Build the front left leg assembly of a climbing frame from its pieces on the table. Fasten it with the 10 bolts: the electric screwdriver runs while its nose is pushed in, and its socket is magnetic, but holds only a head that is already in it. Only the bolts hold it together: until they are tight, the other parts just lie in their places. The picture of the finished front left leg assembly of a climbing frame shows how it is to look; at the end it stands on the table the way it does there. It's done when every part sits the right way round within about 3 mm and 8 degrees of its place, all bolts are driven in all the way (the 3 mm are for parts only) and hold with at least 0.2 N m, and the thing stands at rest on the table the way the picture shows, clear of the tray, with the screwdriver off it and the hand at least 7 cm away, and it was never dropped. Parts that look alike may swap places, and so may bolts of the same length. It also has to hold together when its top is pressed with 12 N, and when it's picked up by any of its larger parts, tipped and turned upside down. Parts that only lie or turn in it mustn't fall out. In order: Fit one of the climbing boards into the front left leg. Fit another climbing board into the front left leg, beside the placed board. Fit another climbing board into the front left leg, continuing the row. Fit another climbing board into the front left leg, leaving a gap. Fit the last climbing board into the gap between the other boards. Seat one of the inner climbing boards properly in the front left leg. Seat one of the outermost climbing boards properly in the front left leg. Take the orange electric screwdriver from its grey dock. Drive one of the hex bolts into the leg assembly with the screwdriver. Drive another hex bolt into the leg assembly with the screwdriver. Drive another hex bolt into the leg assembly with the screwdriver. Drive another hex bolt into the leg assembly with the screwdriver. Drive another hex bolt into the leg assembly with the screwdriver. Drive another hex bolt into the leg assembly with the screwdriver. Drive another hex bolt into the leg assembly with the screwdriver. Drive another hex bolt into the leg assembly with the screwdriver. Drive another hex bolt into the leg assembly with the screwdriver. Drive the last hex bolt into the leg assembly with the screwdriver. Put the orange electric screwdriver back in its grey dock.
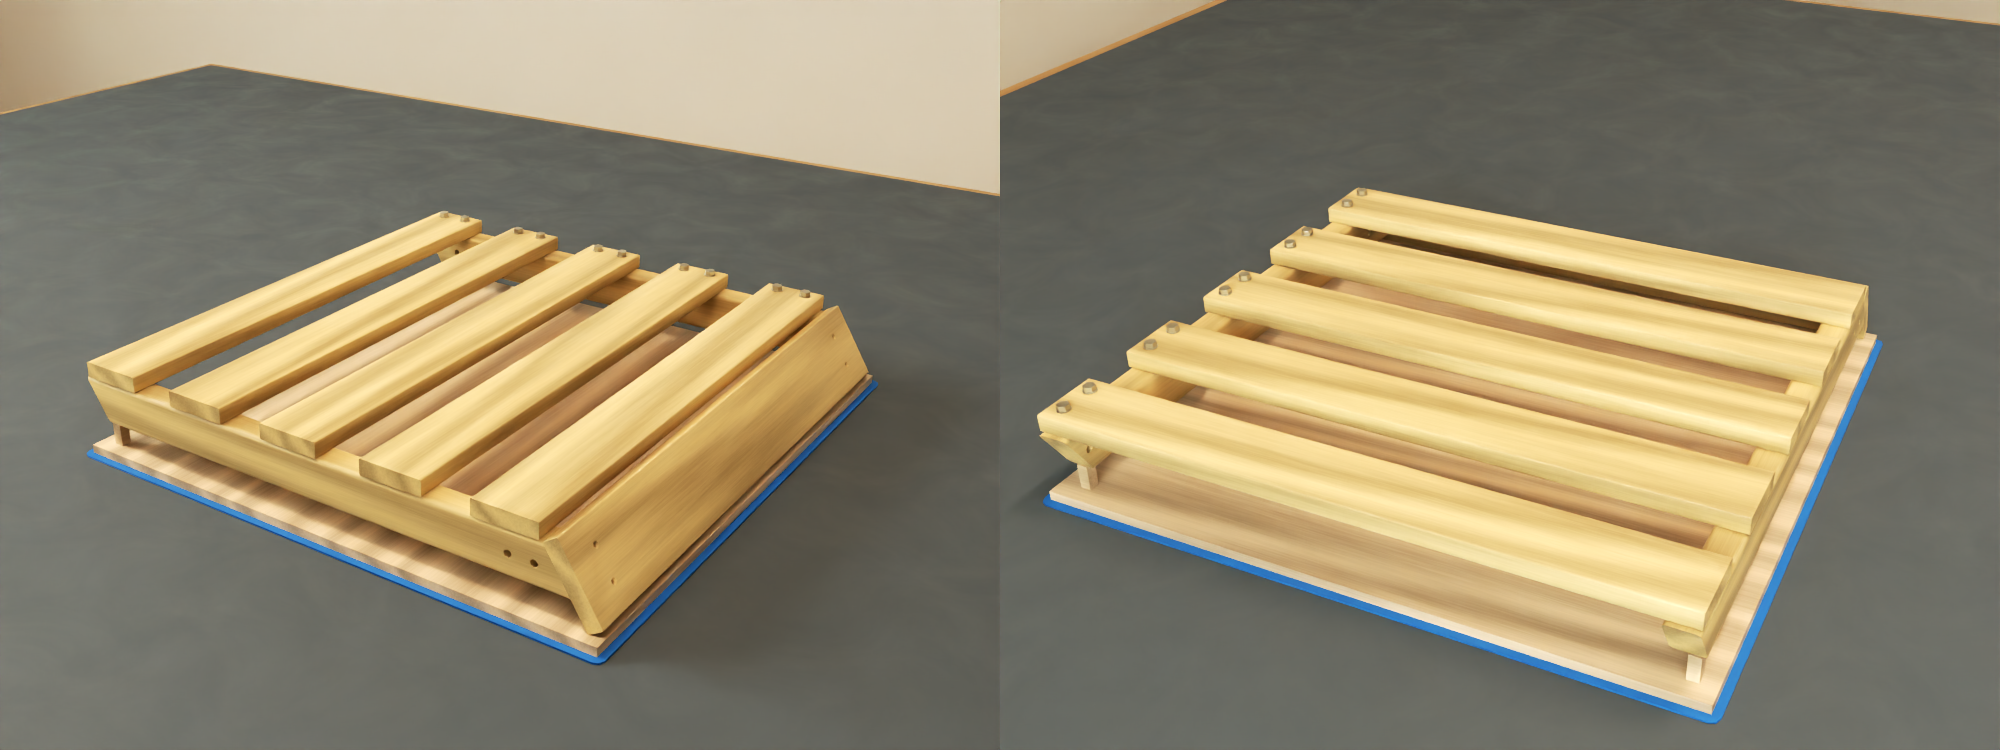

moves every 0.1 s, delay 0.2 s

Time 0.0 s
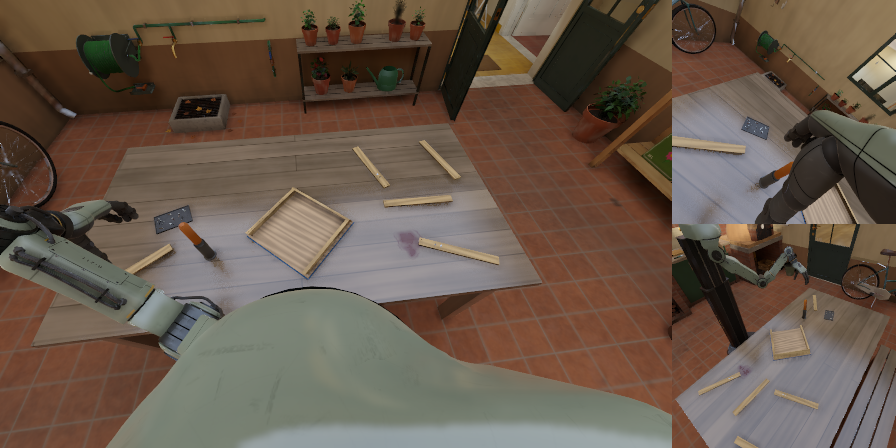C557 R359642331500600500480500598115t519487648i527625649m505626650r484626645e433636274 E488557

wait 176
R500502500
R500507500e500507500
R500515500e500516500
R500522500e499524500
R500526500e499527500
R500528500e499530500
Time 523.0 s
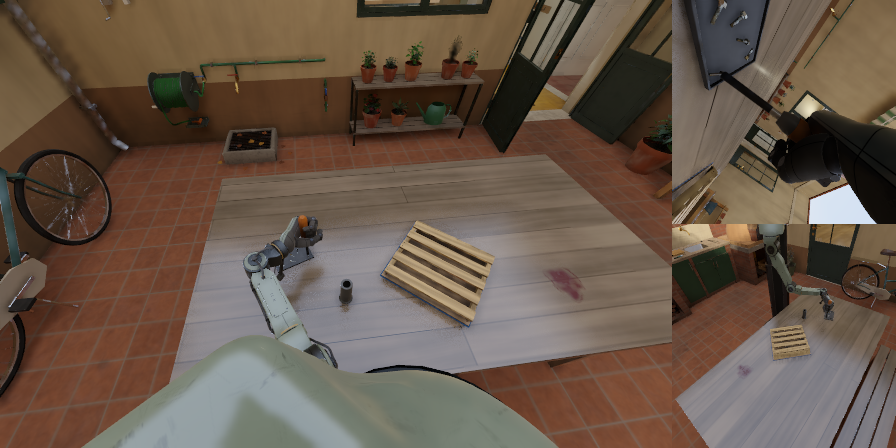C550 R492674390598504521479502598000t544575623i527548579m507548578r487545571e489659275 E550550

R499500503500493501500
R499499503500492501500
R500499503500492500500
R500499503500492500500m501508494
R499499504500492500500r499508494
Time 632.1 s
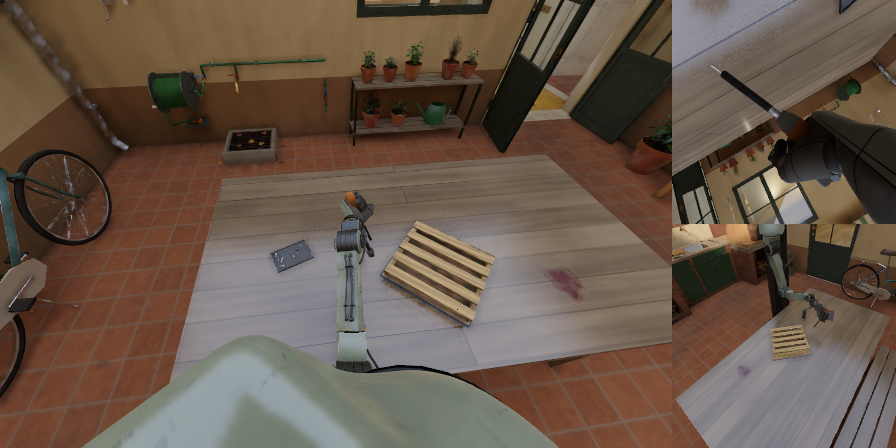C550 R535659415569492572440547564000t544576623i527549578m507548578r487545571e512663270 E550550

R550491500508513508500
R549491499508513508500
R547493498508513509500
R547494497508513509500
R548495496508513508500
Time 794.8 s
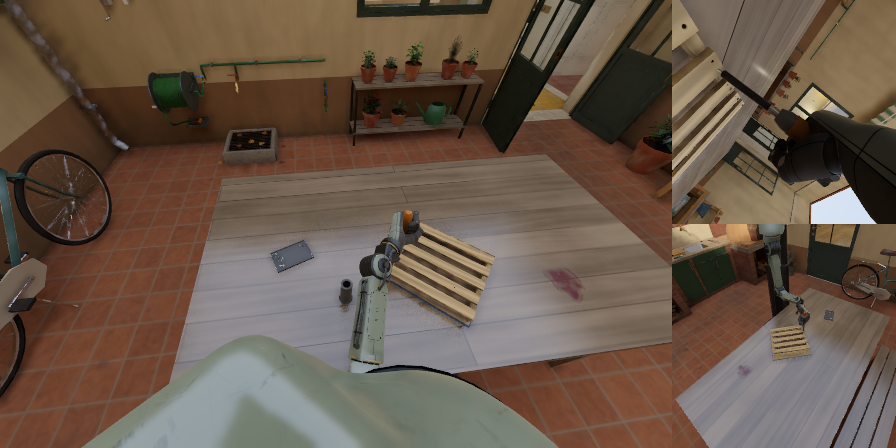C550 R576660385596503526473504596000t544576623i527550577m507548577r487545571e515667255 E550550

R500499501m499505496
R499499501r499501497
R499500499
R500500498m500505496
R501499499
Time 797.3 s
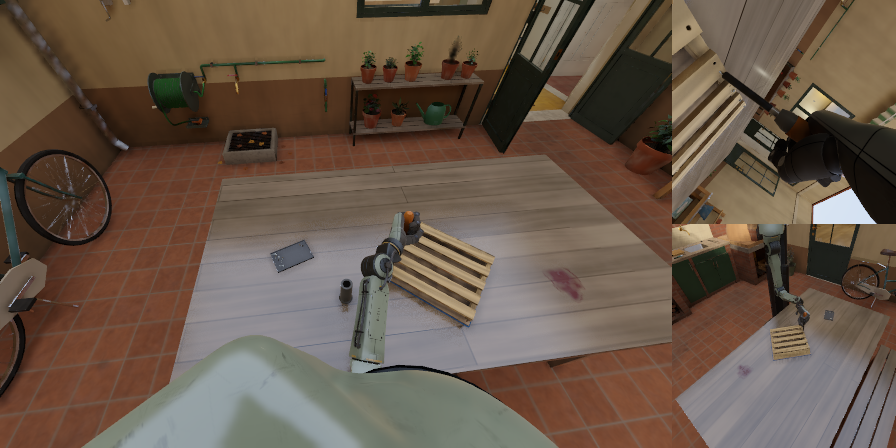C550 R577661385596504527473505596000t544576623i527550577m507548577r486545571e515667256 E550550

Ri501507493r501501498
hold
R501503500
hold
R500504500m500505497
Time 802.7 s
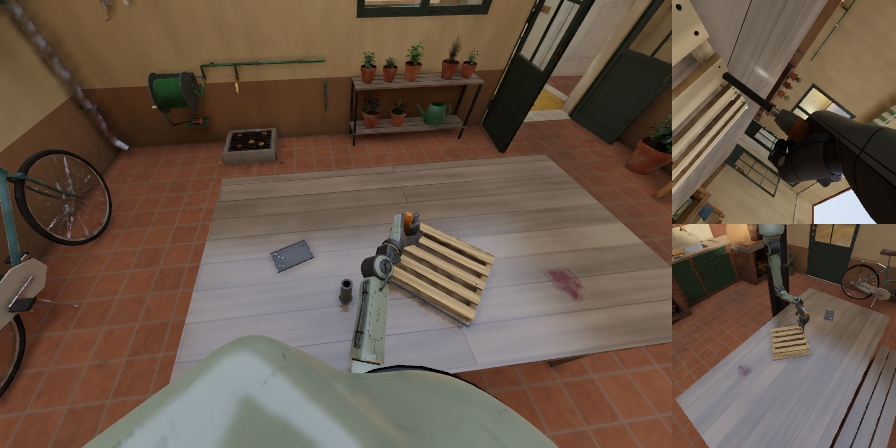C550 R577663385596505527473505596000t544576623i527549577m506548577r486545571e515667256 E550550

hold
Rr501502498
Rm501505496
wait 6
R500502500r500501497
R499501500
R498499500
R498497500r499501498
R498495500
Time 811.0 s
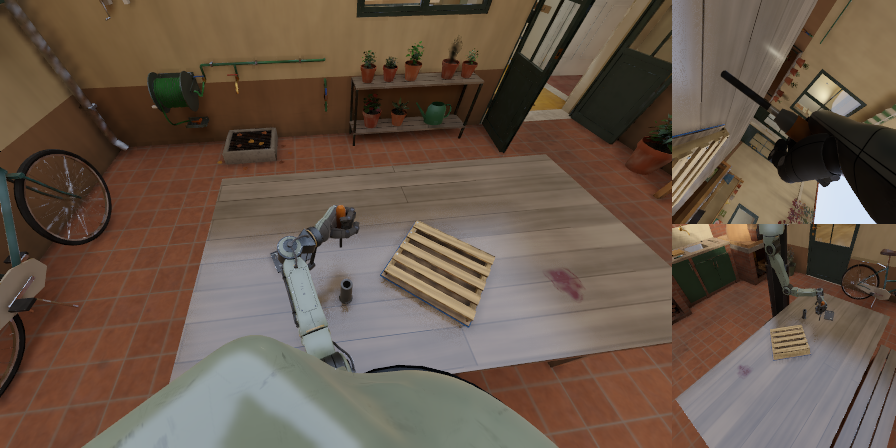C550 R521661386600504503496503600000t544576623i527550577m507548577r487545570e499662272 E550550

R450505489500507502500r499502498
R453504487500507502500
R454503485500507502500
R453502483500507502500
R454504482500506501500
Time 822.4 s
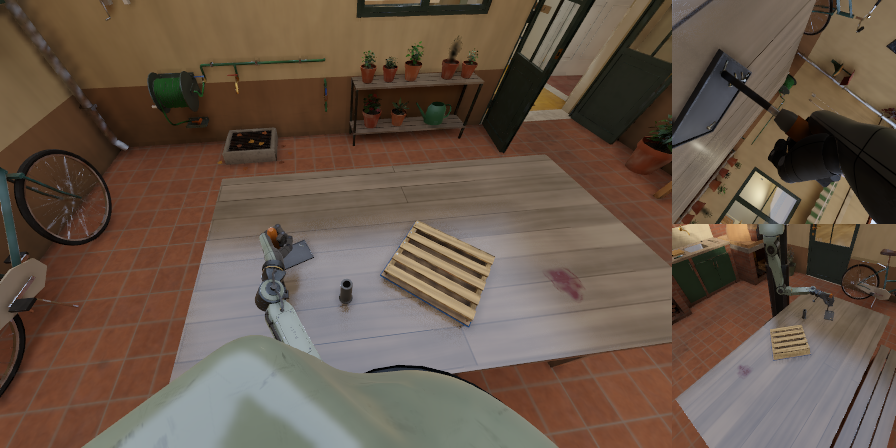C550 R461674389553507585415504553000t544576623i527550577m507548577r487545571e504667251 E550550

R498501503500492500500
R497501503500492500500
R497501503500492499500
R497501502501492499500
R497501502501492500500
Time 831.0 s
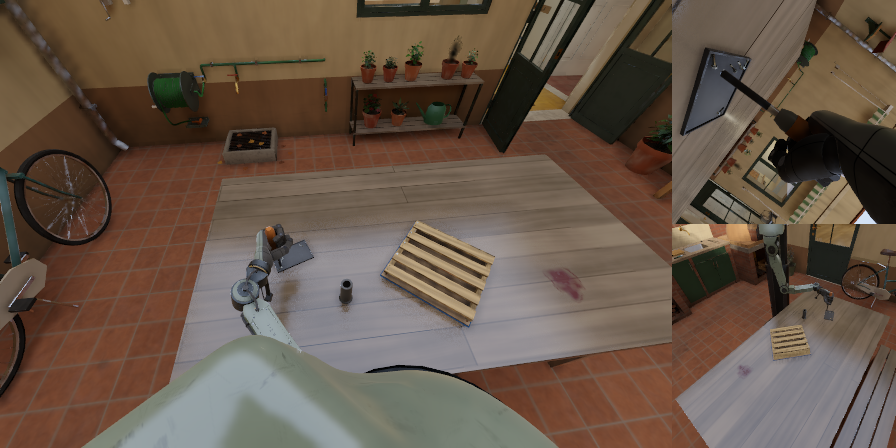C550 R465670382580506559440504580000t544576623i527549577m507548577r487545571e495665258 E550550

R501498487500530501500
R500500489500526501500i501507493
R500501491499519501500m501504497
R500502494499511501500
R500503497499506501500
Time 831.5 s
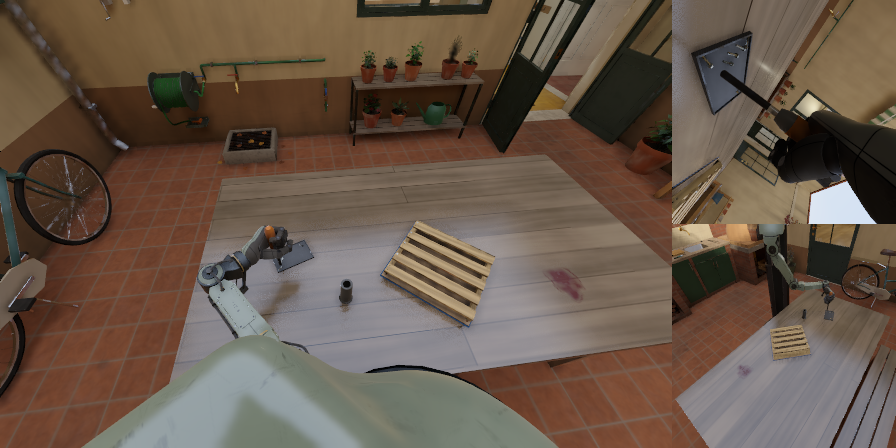C550 R468669373599505511489503599000t544576623i527549577m507548577r486545571e476655275 E550550

R500502498
R500501500
R500501500
hold
Rm499505497r500502499
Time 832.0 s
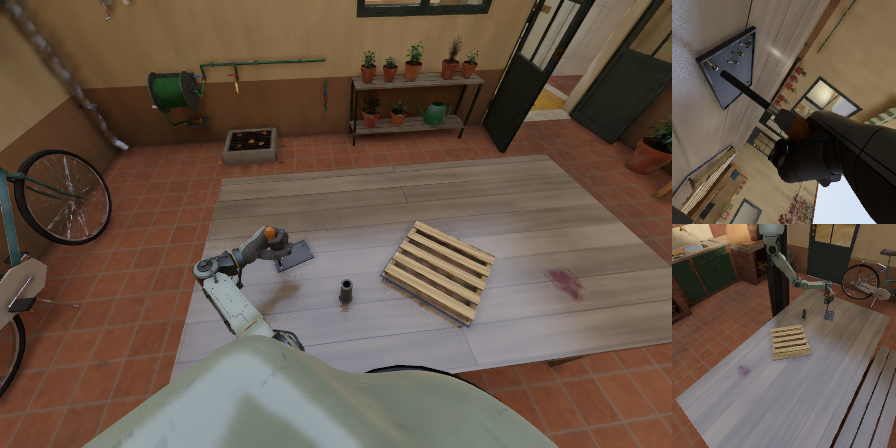C550 R468670371600505500499504600000t544576623i527549577m507548577r486545571e471651279 E550550

R500500500501500501500
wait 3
Rr500501498
hold
hold
Ri501507494
Rm501504497
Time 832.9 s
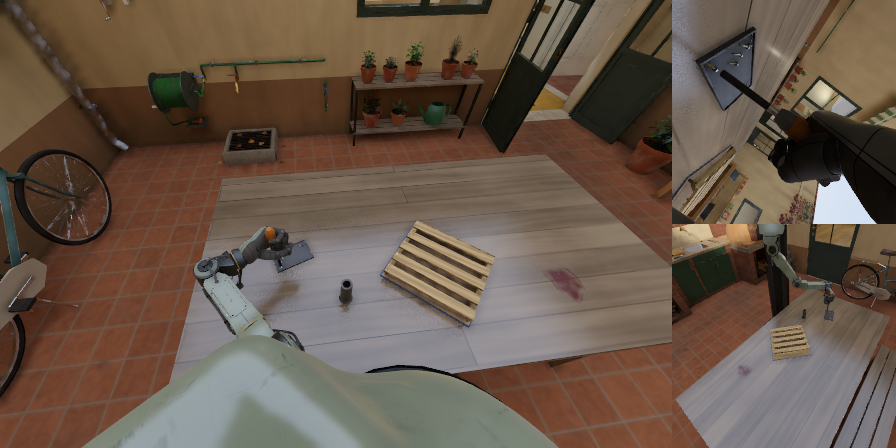C550 R468671371600505500499503600000t544576623i527550577m507548577r487545571e471651279 E550550

hold
hold
Rr500501498
hold
hold
hold
Rm499504497
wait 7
Ri500507493
hold
Rm500504496
Ri501507493
hold
Rm501505497
hold
hold
hold
hold
hold
R501500499
R501501499m499505497
R501502500
R501503500
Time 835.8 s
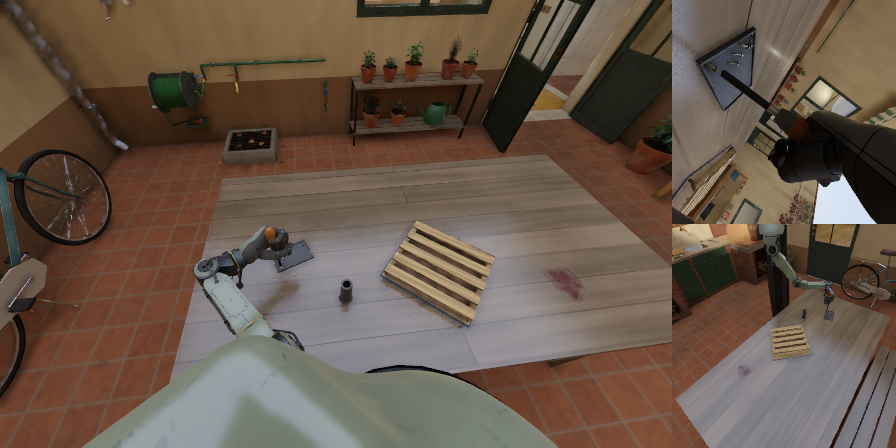C550 R468671371600505500499503600000t544576623i527550577m508548577r487545571e472651279 E550550

R501503500
R500502500
R500501500
R500501500
R501501499500499501500
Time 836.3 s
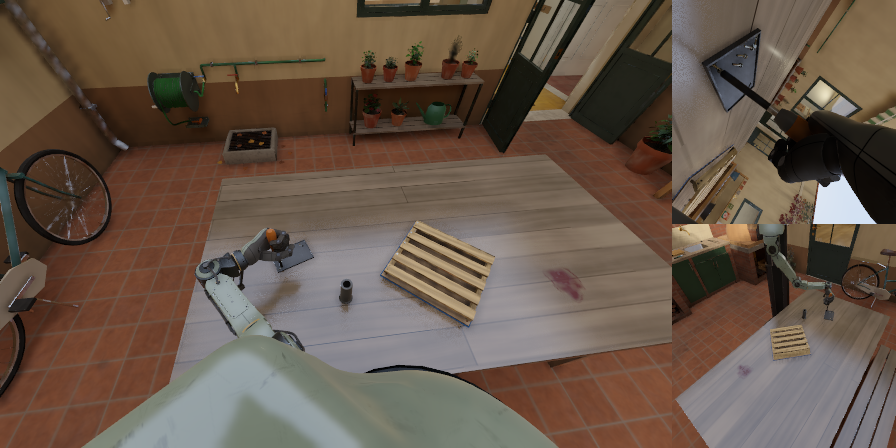C550 R469673371600505500499503600000t544576623i527550577m507548577r487545571e472651279 E550550

R502500499500498501500
R501500498
R500499498r500502498
R500499498m501504497
R500497499
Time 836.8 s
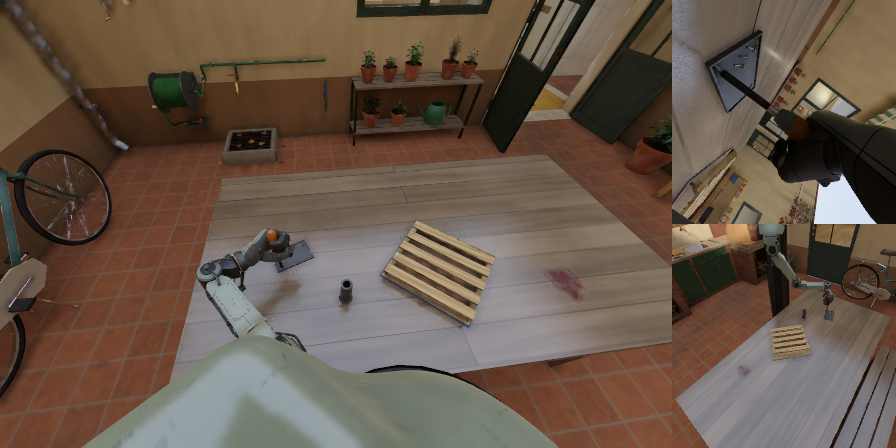C550 R469673371600506502498503600000t544576623i527550577m507548577r487545571e473652278 E550550

R500495499
R500495499
R500496500
R499496500
Rm500504497
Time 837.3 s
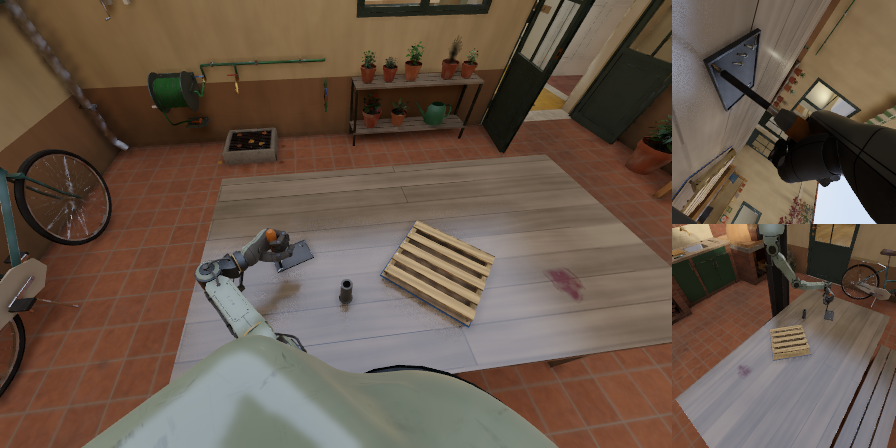C550 R469672370600505502498504600000t544576623i527550577m507548577r487545571e473652278 E550550

Rr499501498
Ri501507493
Rm499504497
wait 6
Rr500502498
hold
Rr501501498
Rm501505497
hold
hold
hold
hold
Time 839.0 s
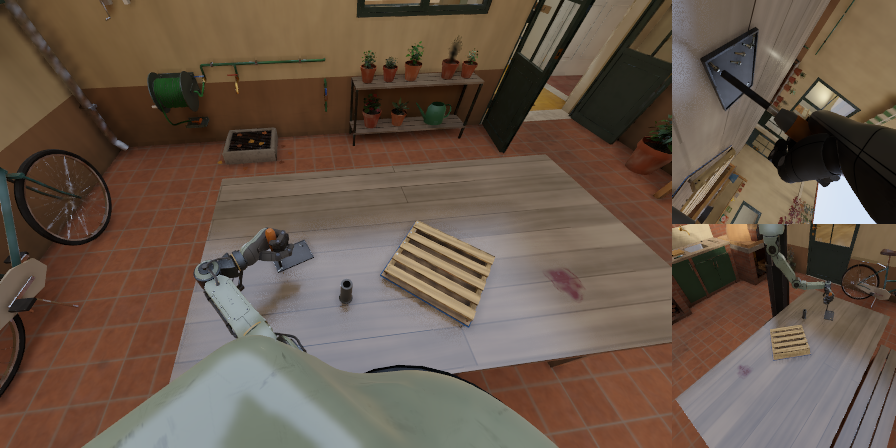C550 R469671370600505502498504600000t544576623i527550577m507548577r486545571e473652278 E550550

hold
Rr499502498
Rm499504497
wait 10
Rm501505497r500501498
hold
hold
hold
hold
hold
Rm499504496
hold
hold
hold
Rm500505497
hold
hold
R501499500
R503500503499498503500
R506502506498496506500
R513506511496493511500
R518509516493489515500
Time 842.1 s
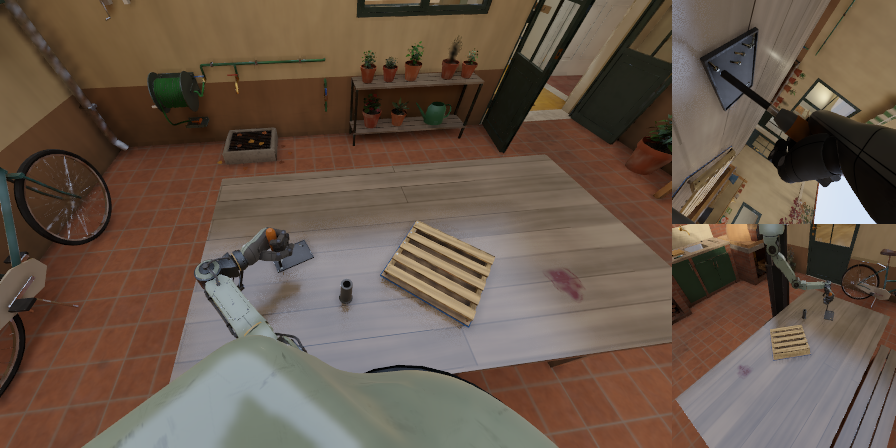C550 R469671371600507503496504600000t544576623i527549577m507548577r487545571e474653277 E550550

R521512520491485519500
R522514523491483521500i500507494r501502499
R519516523491483521500
R515518523491484520500
R511518522492484520500r500501498
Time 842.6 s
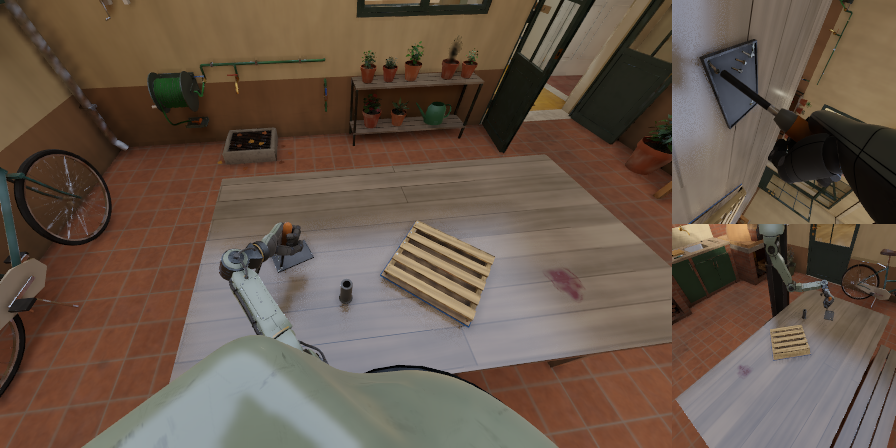C550 R478679381591536521473514595000t544576623i527550577m507548577r487545571e487660272 E550550

R507518521492485519500
R505519520492486519500i501507493m501505497r499501498
R502519520493486519500
R499520520493486518500
R498521519492486518500
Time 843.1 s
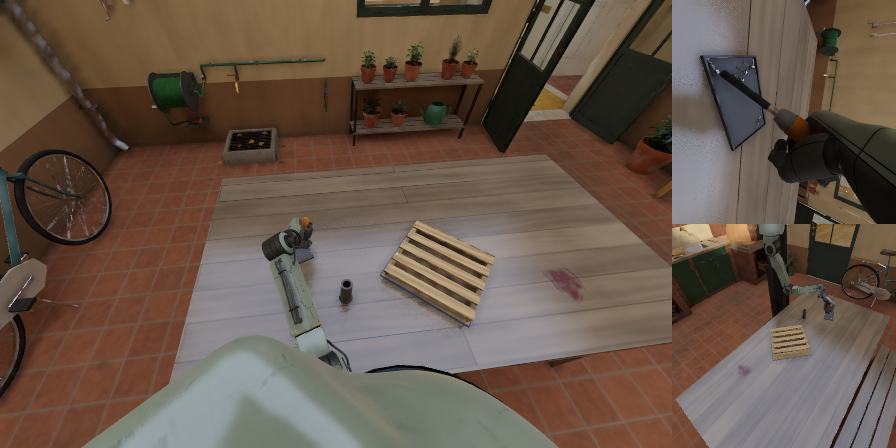C550 R482693395562570535440514579000t544576623i527550577m507548577r487545571e499661274 E550550

R498521517492487517500
R498519515494489515500
R499515509496493510500m499504496
R499509503498497506500r500501497
R499504501
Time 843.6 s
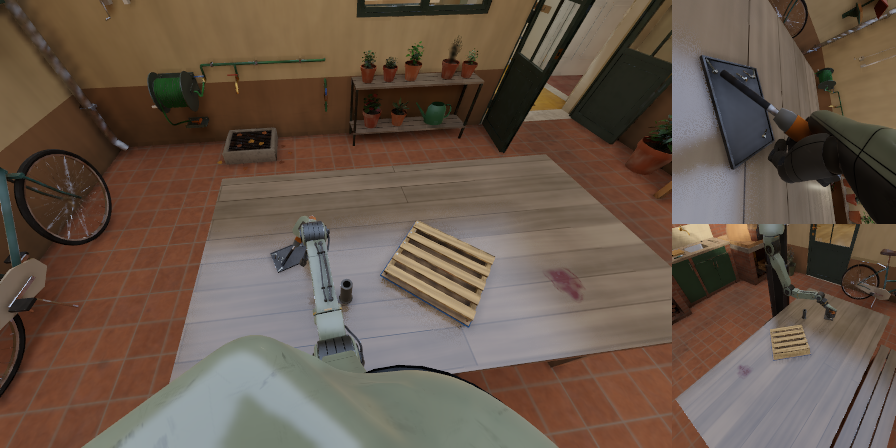C550 R479705404533588535422505562000t544576623i527550577m508549577r487545571e504658283 E550550

R500501500
hold
R500500499m500505497
hold
Rr500501498
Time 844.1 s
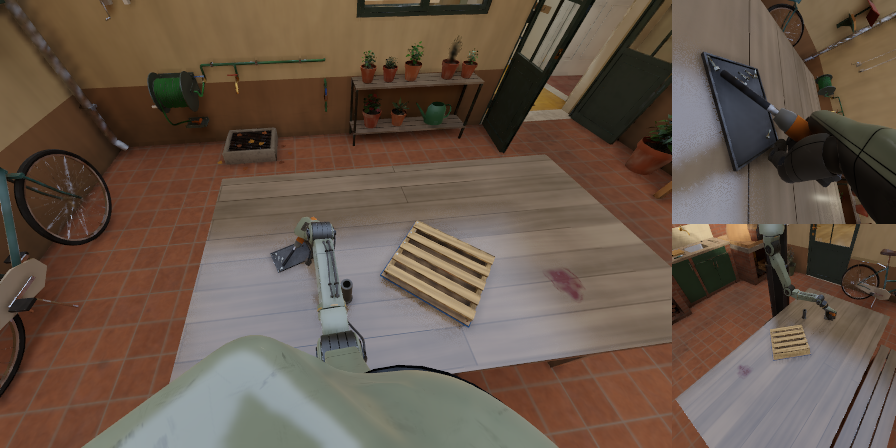C550 R479707404529589534421503561000t544576623i527550577m507548577r487545570e504658284 E550550

R500499500
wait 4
Ri501507493
hold
hold
hold
Rr500502499
hold
Rm500505497
hold
hold
hold
Rr499501498
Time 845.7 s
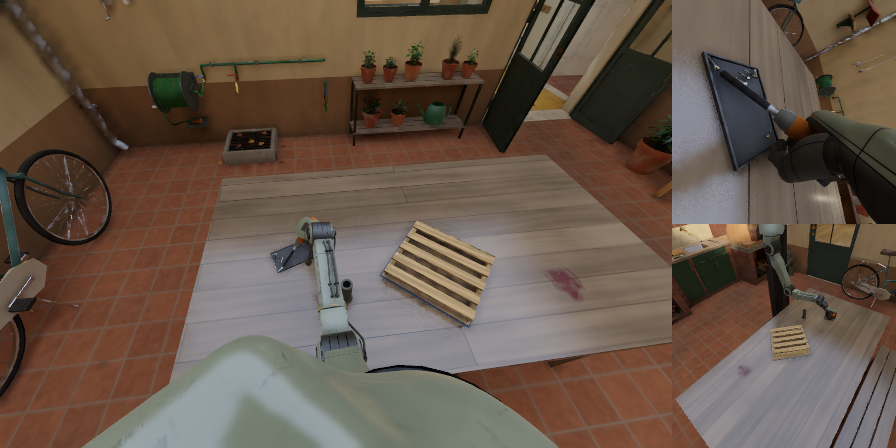C550 R479707404529589534420503561000t544576623i527550577m507548577r486545571e504658284 E550550

hold
hold
hold
hold
Rr500501497
hold
hold
hold
hold
Rr501501498
hold
hold
hold
hold
hold
Rr499502498
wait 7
Rr500501498
hold
R499499498
R498499497
R498500496
R498500497
R498501497
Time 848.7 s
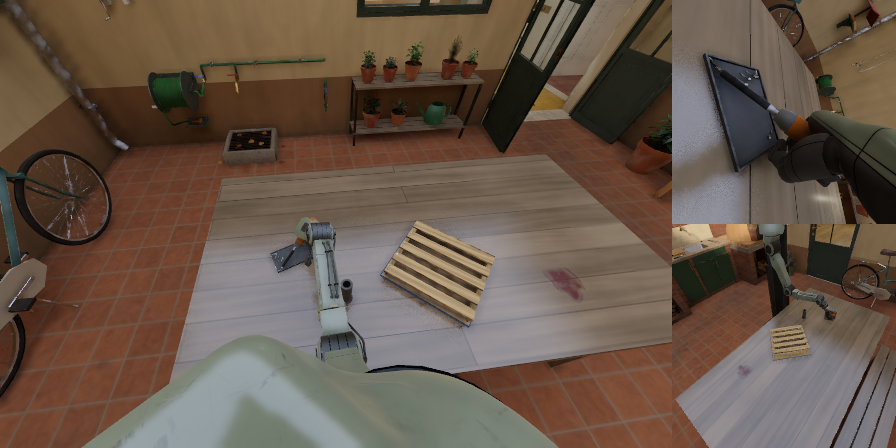C550 R478707404529589534420503561000t544576623i527550577m507548577r487545571e504658283 E550550

R499501498
R499501498
R499501498499500500500
R500500496497501497500
R502499495495504494500
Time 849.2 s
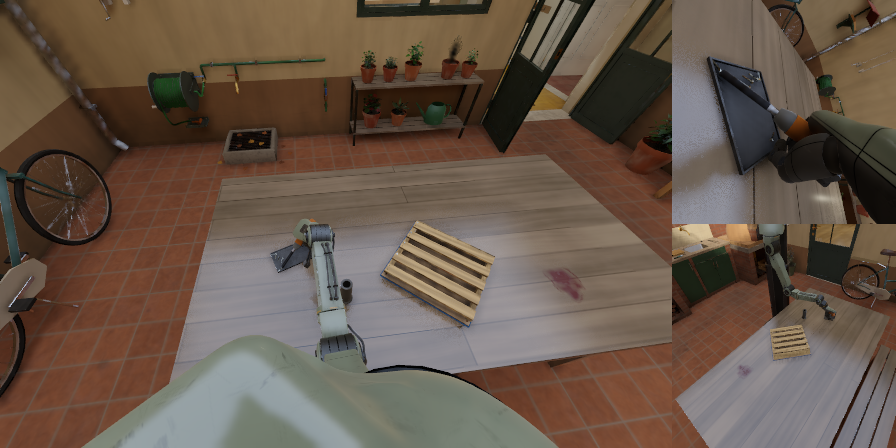C550 R478708403529589534421502561000t544576623i527550577m507548577r487545571e504658283 E550550

R503499493493506491500
R503498492491508488500
R503497492490509487500
R503496492490509487500
R503495492490509487500
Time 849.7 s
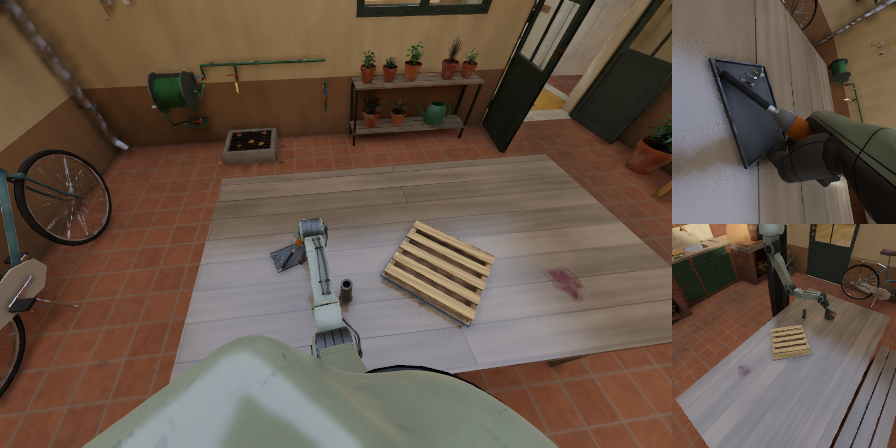C550 R481708400545587519429522567000t544576623i527549577m507548577r487545571e499655288 E550550

R502494493490509487500
R501494493490510487500
R501493493490509488500
R501494494492507490500
R500495495495506492500
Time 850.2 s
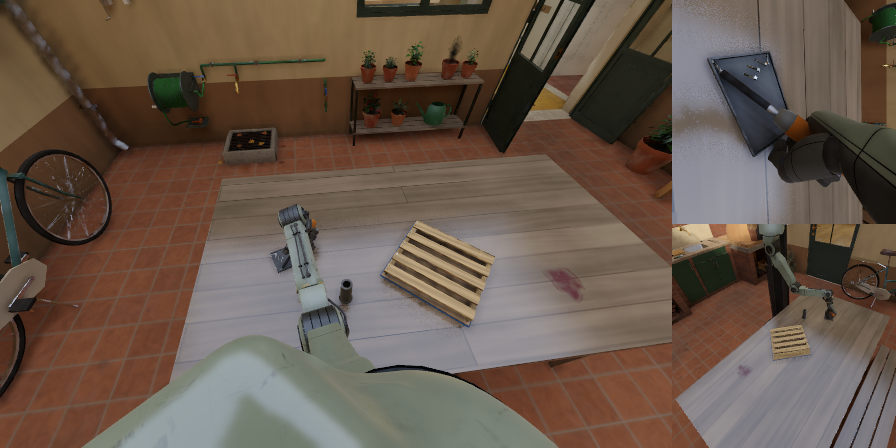C550 R484705395563577496447547571000t544576623i527549577m507548577r487545571e493649296 E550550

R499496496497503496500
R498497497
R498497498
R497496498
hold
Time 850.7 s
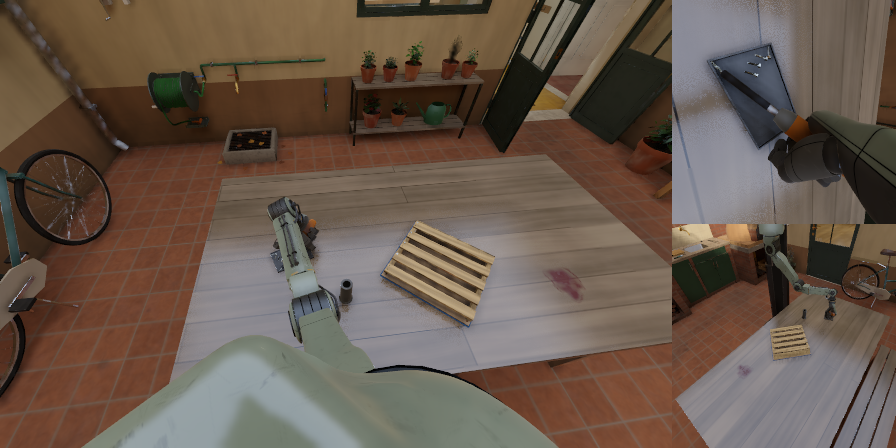C550 R485703393571569484459558570000t544576623i527550577m507548577r487545571e489644302 E550550

R499498498
R500498499m500504496
R501497501
R502494503
R504491505
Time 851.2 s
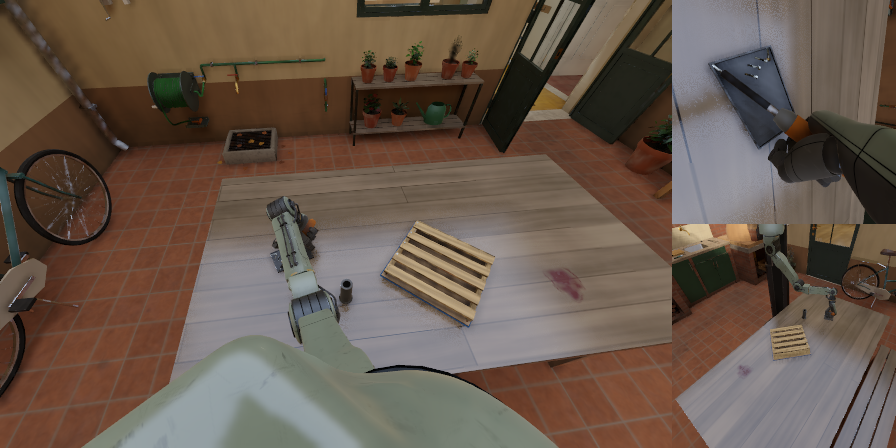C550 R485702392571569484459558570000t544576623i527550577m507548577r487545571e489644301 E550550

R504491505
R504493504m500505497
R502495502
hold
R500499500
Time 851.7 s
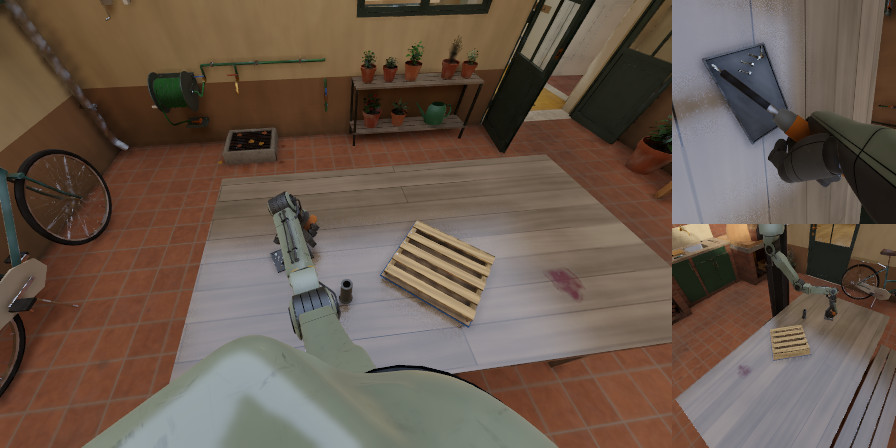C550 R486699394571568484459558570000t544576623i527549577m507548577r487545571e489643303 E550550

hold
Rr501502499
hold
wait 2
Rr499501498
hold
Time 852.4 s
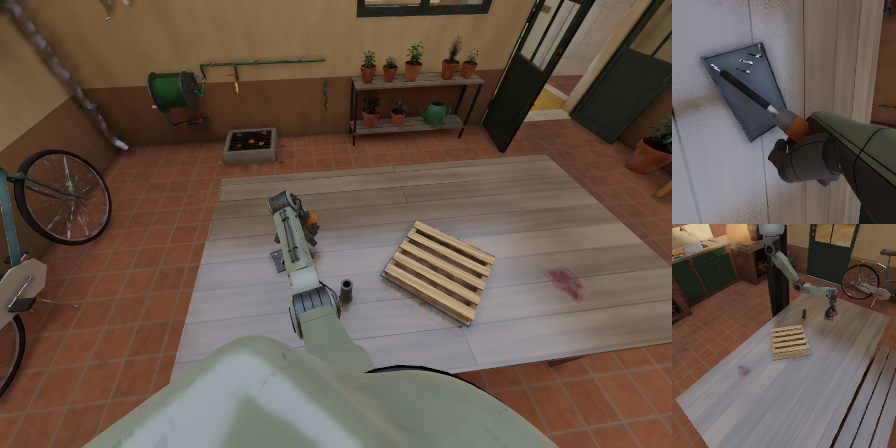C550 R487698395571568484459558570000t544576623i527550577m507548577r487545571e489642303 E550550

hold
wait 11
Rr500501497
hold
hold
hold
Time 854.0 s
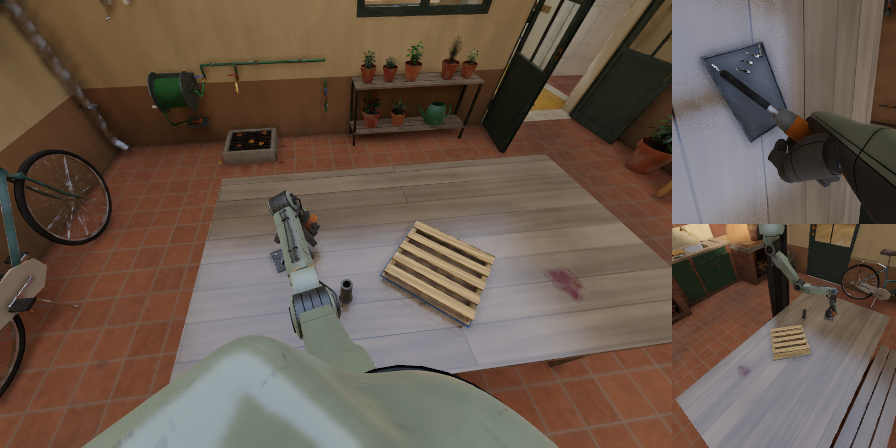C550 R487698395571568484459558570000t544576623i527550577m507548577r487545570e489642303 E550550

hold
Rr500502498
hold
Rm499505497
hold
hold
hold
Rm500505497
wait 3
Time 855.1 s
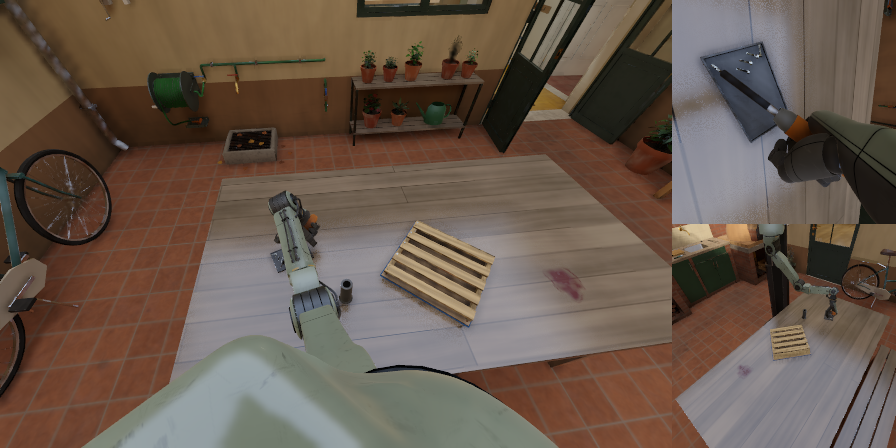C550 R487698395571568484459558570000t544576623i527550577m507548577r487545571e489642303 E550550

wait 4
Rr499501498
Rm501505497
hold
hold
hold
Rr500502499
hold
Rm499505497
hold
Rr501501498
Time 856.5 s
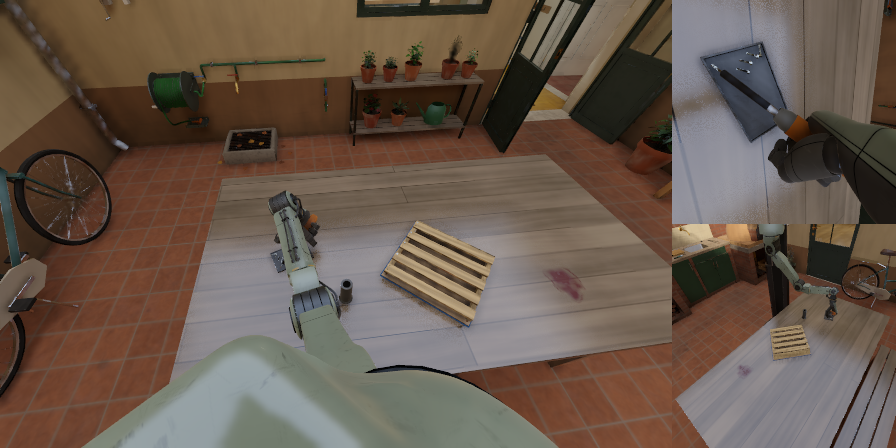C550 R487698395571568484459558570000t544576623i527550577m507548577r486545571e489642303 E550550

Ri500507492
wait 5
Rr499501498
Ri501507493
Rm501504496
Rr500501497
hold
hold
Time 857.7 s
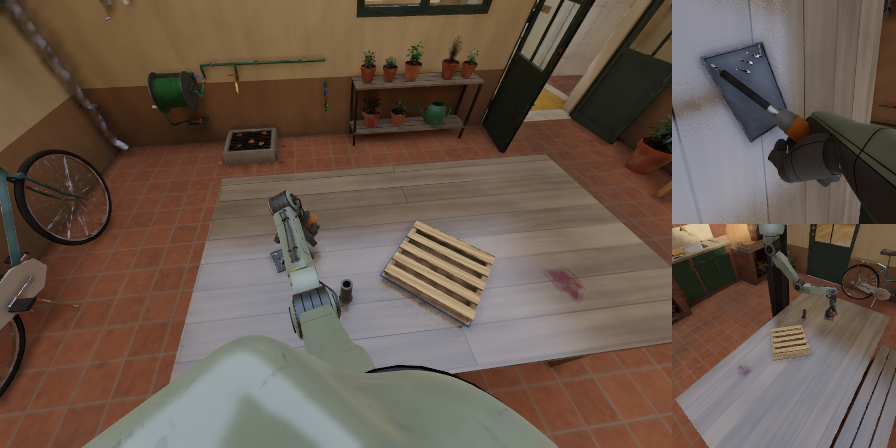C550 R487698395571568484459558570000t544576623i527549577m507548577r486545571e489642303 E550550

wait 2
Rm499505497
Rr500501498
hold
R501498500501500501500i501507493
R505496499502500500500
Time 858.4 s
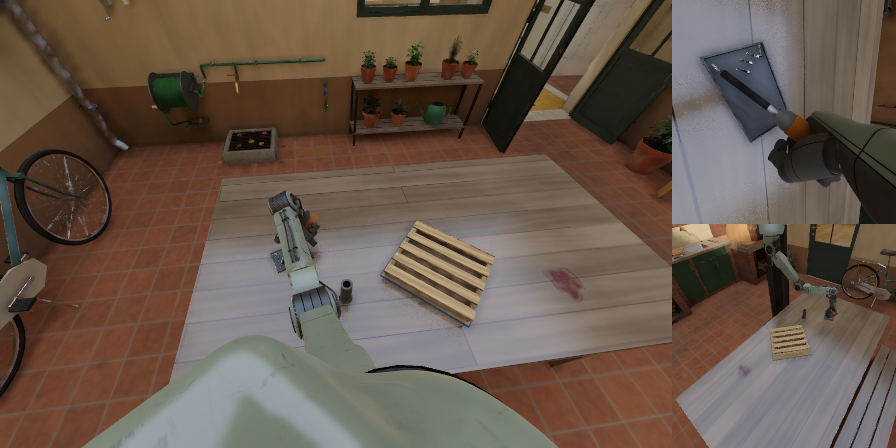C550 R487698395571568484459558570000t544576623i527549577m507548577r487545570e489642303 E550550

R511493497503500498500
R520488494506500496500r500502499
R528483493508499494500
R535480492510499492500
R539478491511499491500m500505497
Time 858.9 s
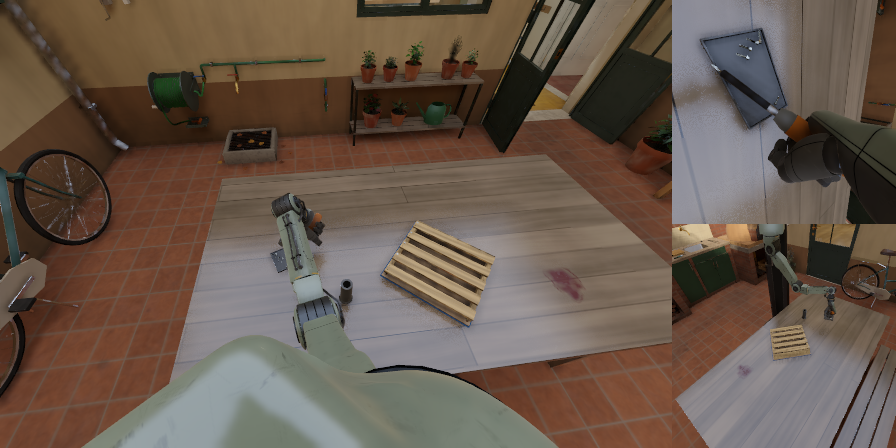C550 R494694393574566490461555574000t544576623i527549577m507548577r487545571e492646299 E550550

R541478489512499490500
R541478488512499490500r500501498
R541477488512499490500
R541476488512499490500
R539476487512499490500
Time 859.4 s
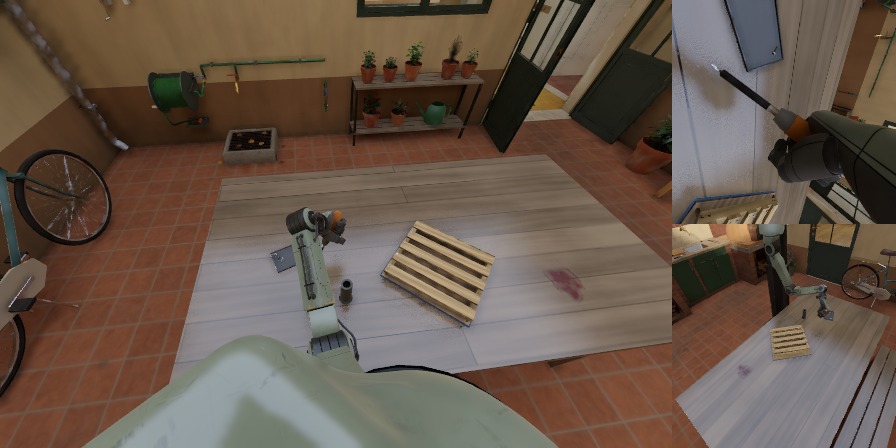C550 R516681389584553505468543584000t544576623i527549577m507548577r487545571e500657283 E550550

R539476487512500490500
R540476486512500490500
R541477485512499489500
R541477483512499489500
R540477483513499490500
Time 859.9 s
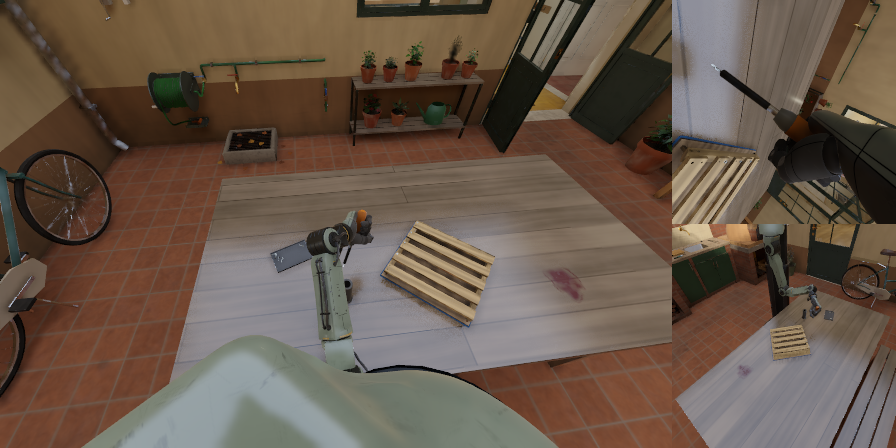C550 R541666382593532518473526593000t544576623i527549577m507548577r487545571e508665264 E550550

R539478483513499490500
R538480484512499490500
R534485486510499491500
R527491489508499493500m501505497
R518498493506499495500
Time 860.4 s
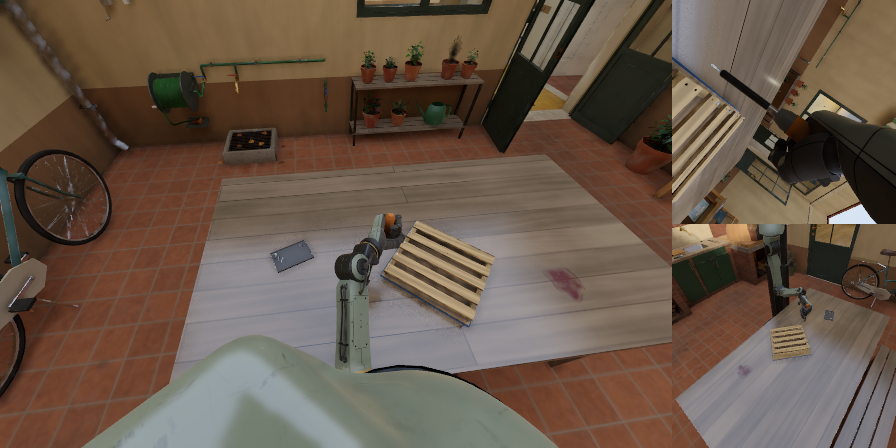C550 R562654373596510525474510596000t544576623i527549577m507548577r487545571e512668248 E550550

R510504496504500497500r500501497
R503506499
R500506500
R499505500m499505497
hold
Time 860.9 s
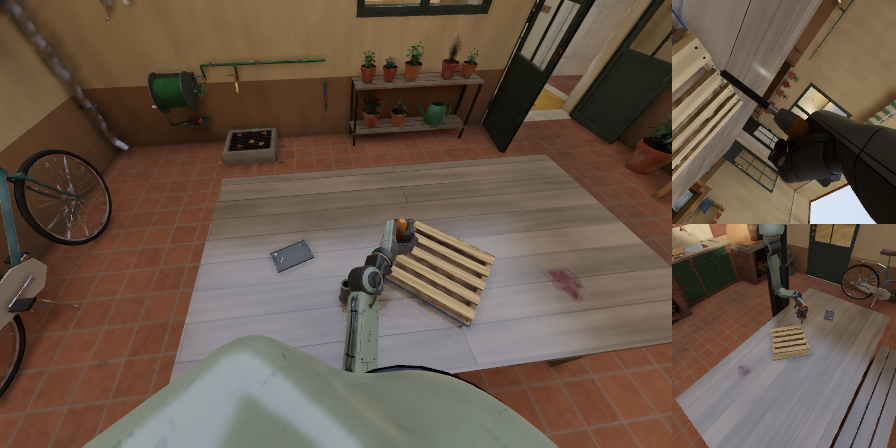C550 R567655371597503526474505596000t544576623i527549577m508548577r487545570e512668243 E550550

R500500500r500501498
hold
hold
hold
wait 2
Ri501507494
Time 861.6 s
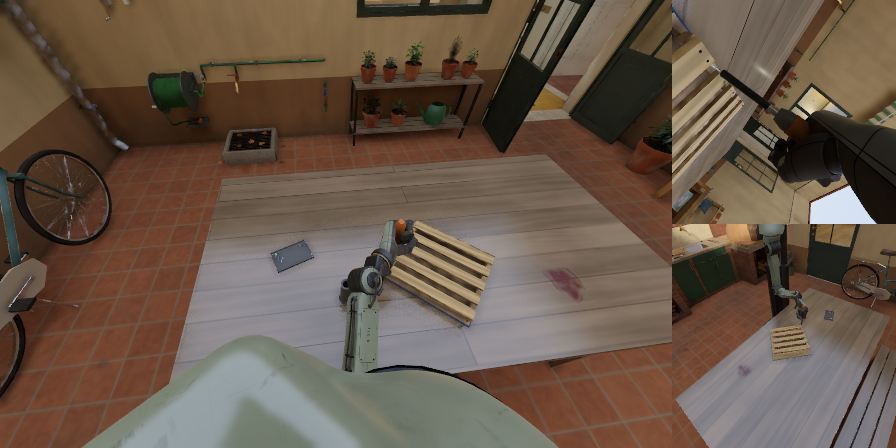C550 R567656372597503526474505596000t544576623i527549577m507548577r487545570e512668243 E550550

R499500500r499502499
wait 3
Rr500501498
hold
Ri500507493
hold
hold
Rr501501498
hold
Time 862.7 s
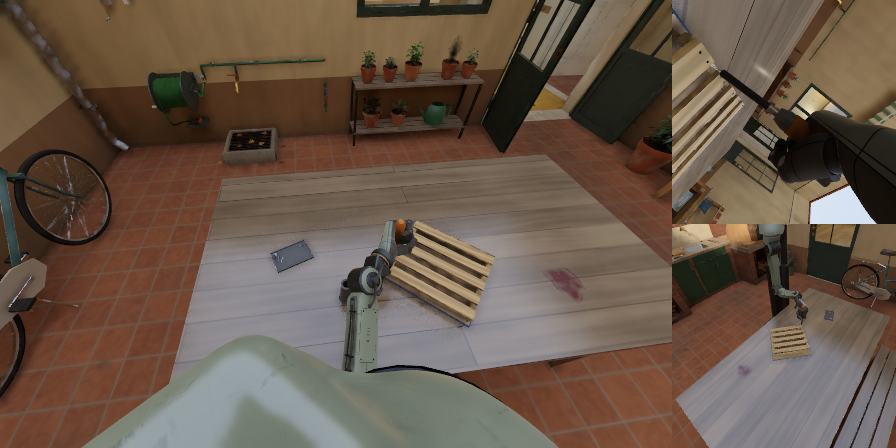C550 R567656372597503526474505596000t544576623i527550577m507548577r487545571e512668243 E550550

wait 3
Rr500501497
hold
R500500500m501505497
R500502500
R500502500i501507493r499501498
R500502500
R500502500
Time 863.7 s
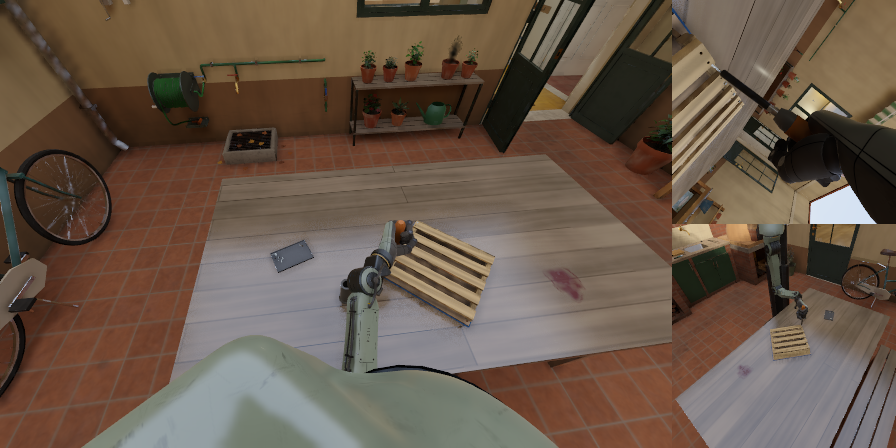C550 R567656372597503526474505596000t544576623i527550577m508548577r487545570e512668243 E550550

R500502499m499505497
R500501499
R500501500
hold
hold
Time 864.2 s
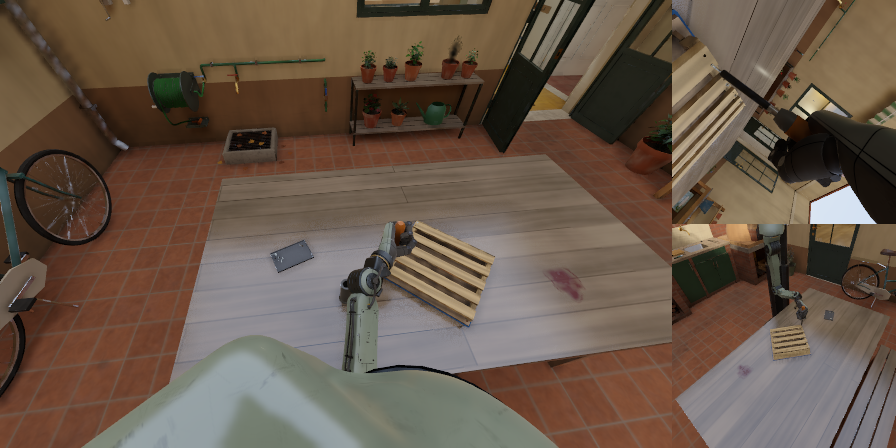C550 R567657372597503526474505596000t544576623i527549577m507548577r486545571e512668243 E550550

R499499500
R499500499
R500500498
Rr500502498
R501500499
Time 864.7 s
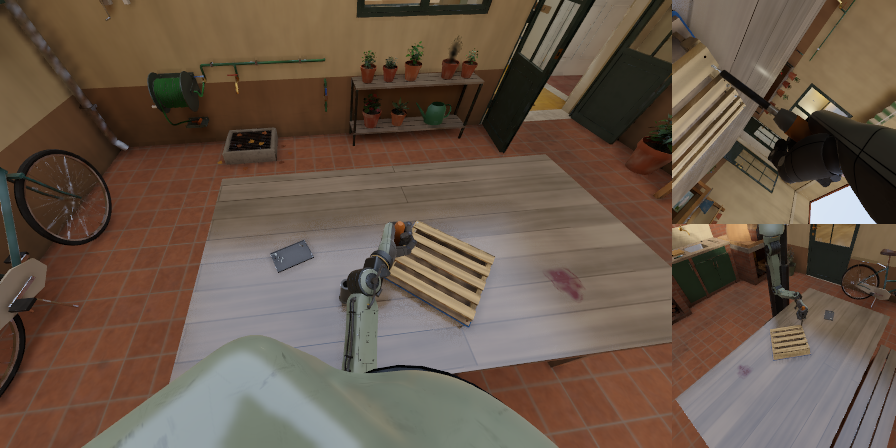C550 R567658371597503526474505596000t544576623i527549577m507548577r486545571e512668242 E550550

R502500500
R502500501r501501498
R501500502
R499500502
R497499501
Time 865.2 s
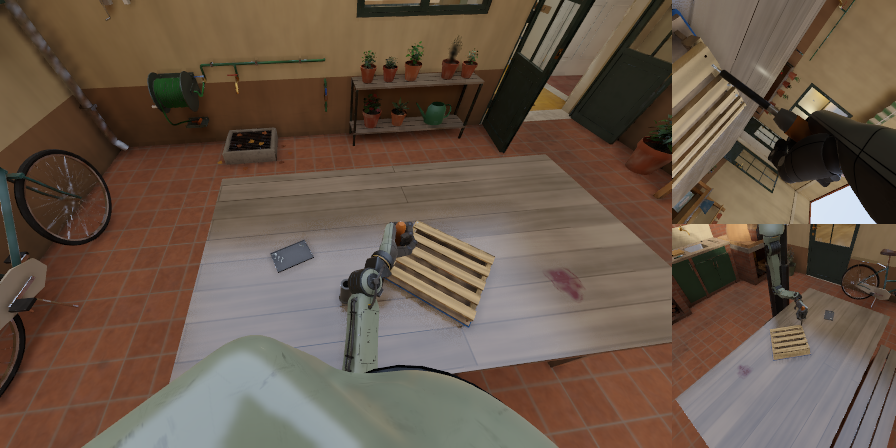C550 R568658372597503526474505596000t544576623i527549577m507548577r487545571e512668243 E550550

R497499498
R498499497
R500499497r499501498
R502500498
R504500500m501505497
